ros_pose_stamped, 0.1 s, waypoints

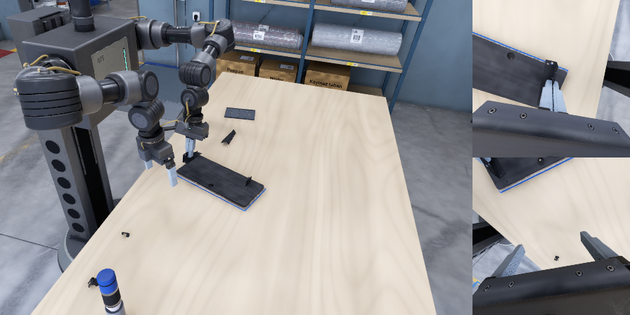R 416 -266 930, 8 7 -99, 88 -48 4, 110. L 422 -50 858, -5 -18 -98, -98 19 1, 0. Base. Camera 797 -983 1575, -17 79 -59, 97 25 6
right_pose: {position: {x: 0.4161, y: -0.2663, z: 0.9296}, orientation: {x: -0.858, y: -0.511, z: -0.053, w: 0.010}}
right_gripper: {position: 0.1100}
left_pose: {position: {x: 0.4223, y: -0.0503, z: 0.8585}, orientation: {x: 0.636, y: -0.766, z: 0.055, w: 0.077}}
left_gripper: {position: 0.0003}
base: {forward: 0.0000, left: 0.0000, turn_left: 0.000}

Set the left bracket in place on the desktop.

right_pose: {position: {x: 0.4006, y: -0.2703, z: 0.9316}, orientation: {x: -0.866, y: -0.500, z: -0.003, w: 0.000}}
left_pose: {position: {x: 0.4076, y: -0.0335, z: 0.8385}, orientation: {x: 0.583, y: -0.813, z: 0.008, w: 0.009}}
left_gripper: {position: 0.0000}
